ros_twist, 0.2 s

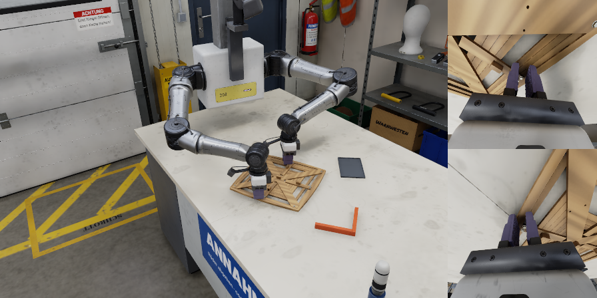R 611 -120 26, 0 0 -100, -95 31 0, 16. L 445 92 27, 0 0 -100, -95 32 0, 16. Base. Camera 1651 -568 896, -82 26 -51, 33 94 -6

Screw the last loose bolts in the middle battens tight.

right_twist: {linear: {x: 0.004, y: -0.004, z: 0.000}, angular: {x: 0.00, y: -0.01, z: 0.31}}
right_gripper: {position: 0.016}
left_twist: {linear: {x: 0.003, y: 0.000, z: -0.002}, angular: {x: 0.00, y: -0.01, z: 0.32}}
left_gripper: {position: 0.016}
cmd_vel: {linear: {x: 0.000, y: 0.000}, angular: {z: 0.00}}
